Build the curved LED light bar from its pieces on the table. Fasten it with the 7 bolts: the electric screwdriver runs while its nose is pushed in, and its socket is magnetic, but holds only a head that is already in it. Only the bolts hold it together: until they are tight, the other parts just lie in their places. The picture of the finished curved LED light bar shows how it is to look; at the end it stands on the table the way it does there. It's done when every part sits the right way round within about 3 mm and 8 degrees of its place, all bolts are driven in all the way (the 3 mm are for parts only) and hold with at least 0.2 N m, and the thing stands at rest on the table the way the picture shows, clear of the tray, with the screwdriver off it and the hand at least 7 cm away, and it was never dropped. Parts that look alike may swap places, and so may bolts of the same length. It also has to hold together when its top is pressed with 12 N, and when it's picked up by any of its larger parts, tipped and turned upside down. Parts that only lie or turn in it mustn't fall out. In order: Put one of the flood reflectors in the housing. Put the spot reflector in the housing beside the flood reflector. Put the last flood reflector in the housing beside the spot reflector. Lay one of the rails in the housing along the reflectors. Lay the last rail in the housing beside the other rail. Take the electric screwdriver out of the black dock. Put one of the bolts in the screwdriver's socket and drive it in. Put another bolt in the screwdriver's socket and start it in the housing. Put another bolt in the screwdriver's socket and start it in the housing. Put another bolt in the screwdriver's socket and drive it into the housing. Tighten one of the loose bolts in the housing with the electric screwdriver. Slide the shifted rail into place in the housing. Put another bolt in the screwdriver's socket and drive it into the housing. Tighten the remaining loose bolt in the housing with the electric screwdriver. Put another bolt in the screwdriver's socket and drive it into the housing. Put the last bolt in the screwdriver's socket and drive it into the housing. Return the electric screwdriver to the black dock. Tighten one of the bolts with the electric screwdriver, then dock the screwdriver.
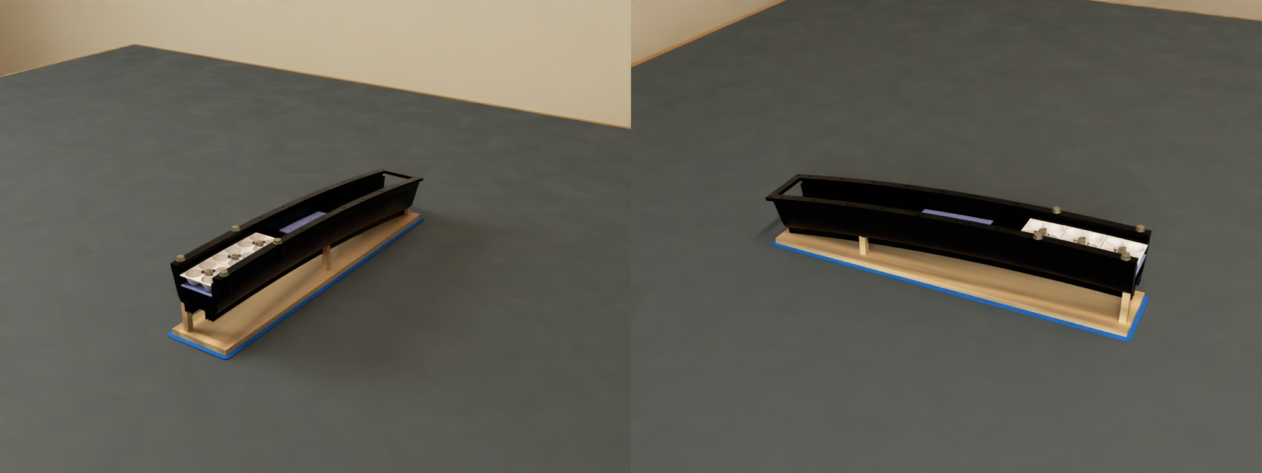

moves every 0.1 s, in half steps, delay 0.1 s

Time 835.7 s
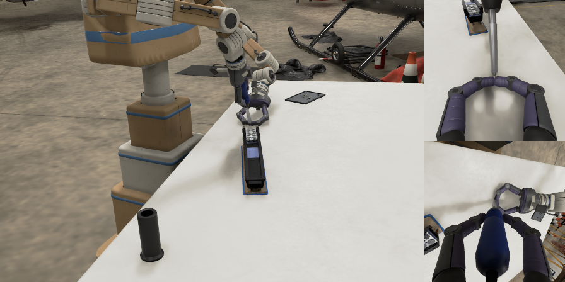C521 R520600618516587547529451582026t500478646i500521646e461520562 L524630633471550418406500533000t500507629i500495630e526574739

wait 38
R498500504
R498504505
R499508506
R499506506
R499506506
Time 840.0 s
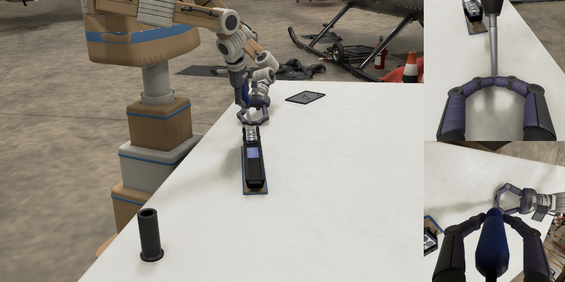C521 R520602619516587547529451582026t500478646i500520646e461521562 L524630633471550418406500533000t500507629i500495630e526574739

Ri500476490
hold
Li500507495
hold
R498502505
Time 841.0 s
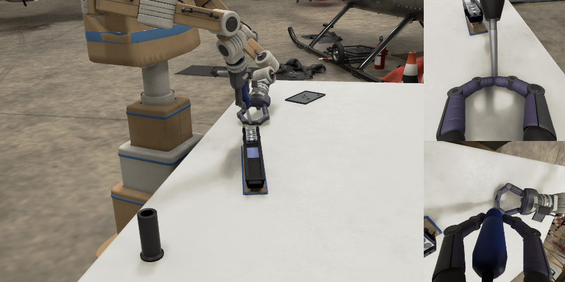C521 R520603619516587547529451582026t500477646i500520645e462522563 L525630633472550418406500533000t500507629i500494630e527574739

hold
R498502505 Lt500495498i500512491
Li500513491
Re498550505 Lt500494497i500514490
hold
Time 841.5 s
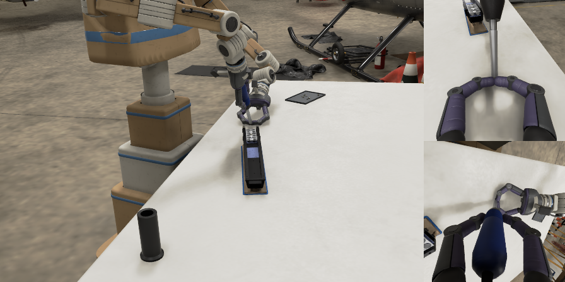C521 R520603619516587547529451582026t500477646i500520645e462522563 L525630633472550418406500533000t500507630i500494630e527574739

Lt500493497i500515489
Lt500493496
Lt500492496i500516488
Li500517487
hold
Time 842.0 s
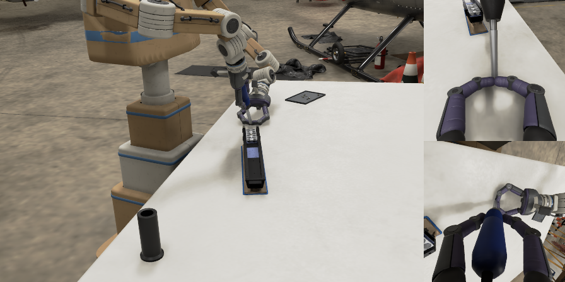C521 R520603619516587547529451582026t500477646i500520645e461528563 L525630633472550418406500533000t500507629i500494630e526574739

Lt500491495i500518486
Lt500490495i500519486
Lt500490494i500519485
Li500520484
Lt500489494i500521483
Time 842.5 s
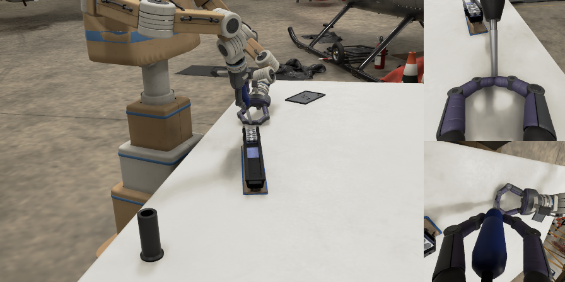C521 R520603619516587547529451582026t500477646i500520645e461528563 L525630633472550418406500533000t500507629i500494630e526574739

Lt500489493
Lt500488493i500522482
Li500523481
Lt500487492
Li500524480
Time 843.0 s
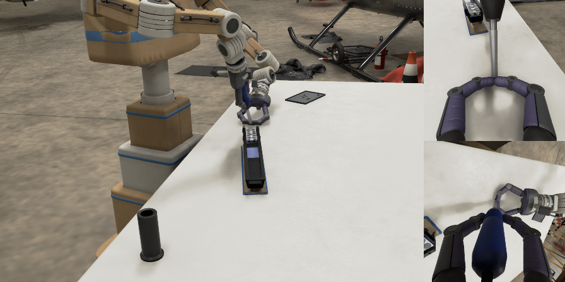C521 R520603619516587547529451582026t500477646i500520645e461528563 L525630633472550418406500533000t500507629i500494630e527574739

Li500524479
Lt500486491
Li500525478
R498502504
hold
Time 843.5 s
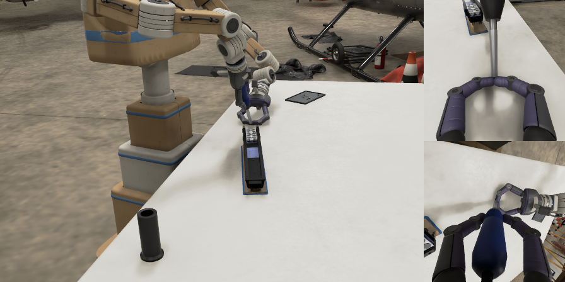C521 R520603619516587547529451582026t500477646i500520645e461528563 L525630633471550418406500533000t500507629i500494630e527574739

hold
Ri500478491
hold
hold
hold
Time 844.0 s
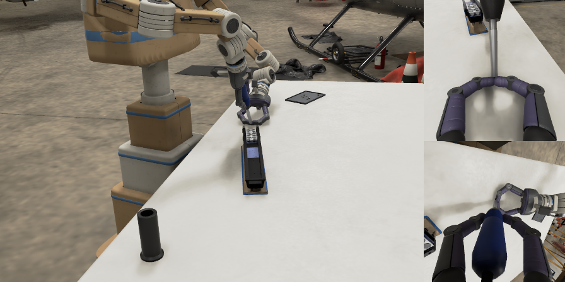C521 R520603619516587547529451582026t500477646i500520645e461528563 L525630633471550418406500533000t500507629i500494630e527574739

hold
hold
hold
hold
hold
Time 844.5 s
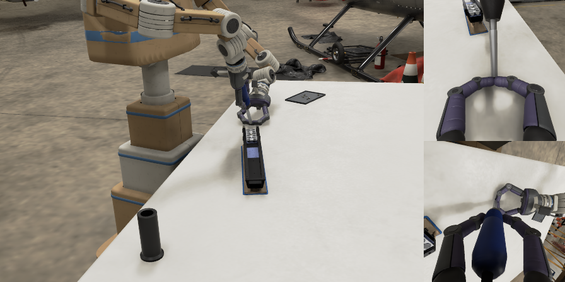C521 R520603619516587547529451582026t500477646i500520645e461528563 L525630633471550418406500533000t500507629i500494630e527574739

hold
hold
hold
hold
Lt500492496i500516489
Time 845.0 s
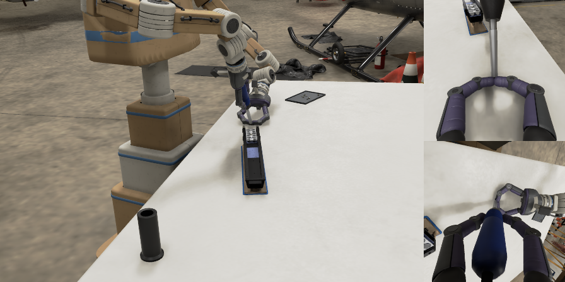C521 R520603619516587547529451582026t500477646i500520645e461528563 L525630633471550418406500533000t500507629i500494630e527574739

R498500504 Lt500499499i500502499
R497498503 Lt500502500i500498500
Lt500504500i500496500
R497498503 Lt500502500i500499500
Lt500503500i500498500
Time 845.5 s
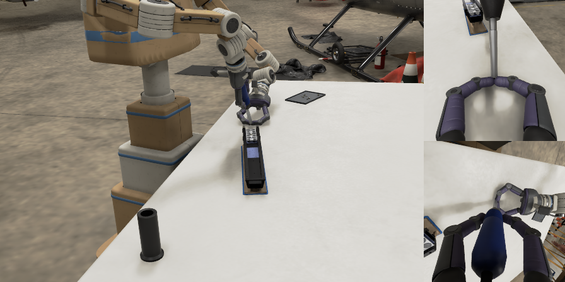C521 R520603619516587547529451582026t500477646i500520645e460528563 L525630633471550418406500533000t500509629i500492630e526574739

L497498501t500505500i500493500
Li500492501
Li500494501
Ri500478492 Li500499500
hold
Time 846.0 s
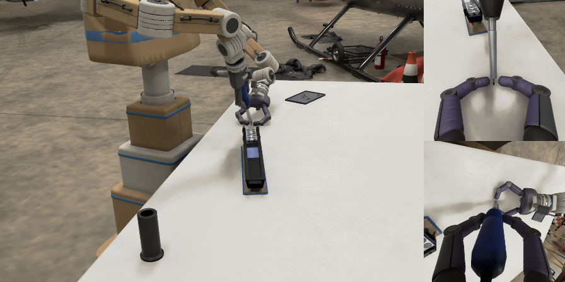C521 R520602619516587547529450582026t500477646i500520645e460528563 L524630632471550418406500533014t500515629i500484630e526574738

Lt500501501i500501500
R497498501
R498492499
R497486497
R495478491t500517494
R495478491i500478491
hold
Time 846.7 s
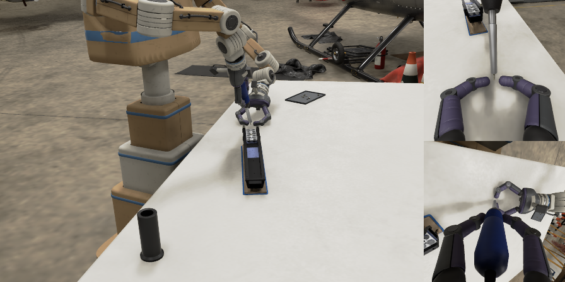C521 R519600618516587547529451582026t500477646i500520646e460527562 L524630632471550418406500533014t500516630i500485630e526574738

R497492501
hold
Lt500500499
hold
hold
hold
hold
Lt500500501
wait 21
Lt500500499
hold
hold
Lt500500501
Lt500500501
hold
hold
hold
hold
R495488496
R494476489 Lt500501500
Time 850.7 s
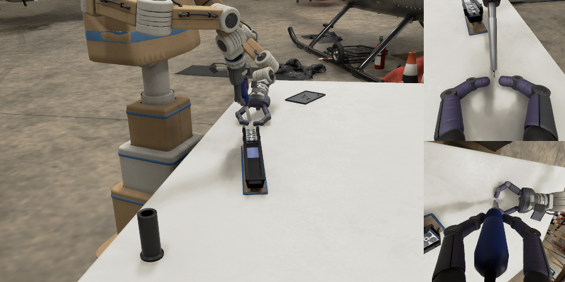C521 R519599617516587547529451582026t500477646i500520646e459525561 L524630632471550418406500533014t500515630i500485630e526574738

R490454478 L501490507504498500500
R486436467 L505478518509496500500t500502500i500499500
R491432461495498502500 L517466536517494501500t500501500
R497440459488494501500 L530460555525492503500
R507456461479490503500 L547468570531490503500
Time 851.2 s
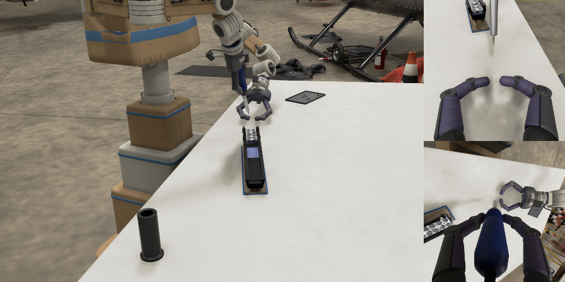C521 R518585609515589544528454584026t500477646i500520646e456516558 L528625639475559423404496528016t500517630i500484631e529571744

R513468462473486505500 L555482578535490505500
R517476464469486506500e541440545 L559490577535488505500
R517478462469484506500e540436551 L560490576534488502500e540456514
R518478460469484506500e541438560 L561490578535486500500
R520476461469484506500 L561488578535486500500
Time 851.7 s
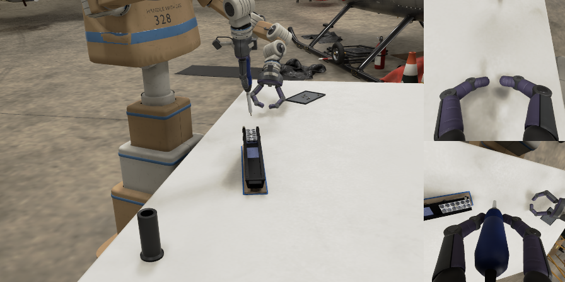C521 R522580598506597522518477596026t500477646i500520646e465501568 L544622659481579441402487515016t500517630i500484631e539560751

R518480460468484507500e541454574 L561492578535486500500
R519482458468484507500e541460580 L562492576534484498500
R517490462473486507500 L560492576534484498500
R514500469478488505500 L557490577534484498500e530446492
R508506482485494504500 L560492576535482496500e533438491
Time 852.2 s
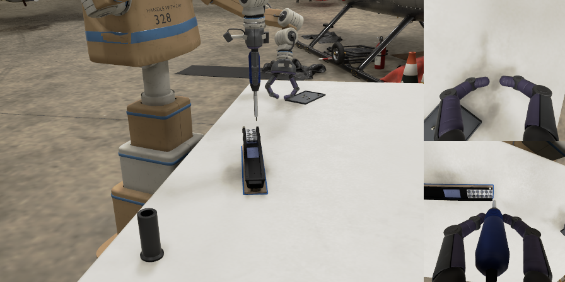C521 R527578587498600498505502600026t500478646i500520646e474494585 L560621680488593464401486497016t500517630i500484631e545549752

R500510491493498501500 L559492573534482493500e528440486
R495508498 L557494572534482493500e524446480
L560492576532482493500
R495498502 L558496575532482493500e516460474
L556498571530484492500
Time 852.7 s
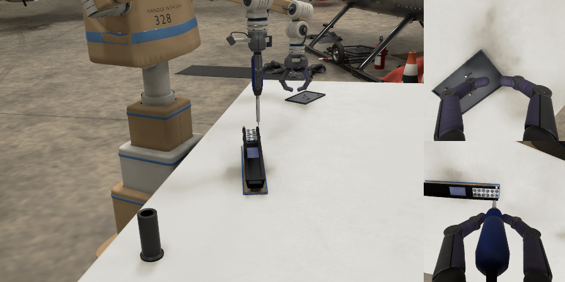C521 R528580586498600495504505600026t500478646i500520646e475496587 L576621700497599490403494478016t500517630i500484631e551537749

L539506550521488492500
L515514524511494494500
L501514507
hold
hold
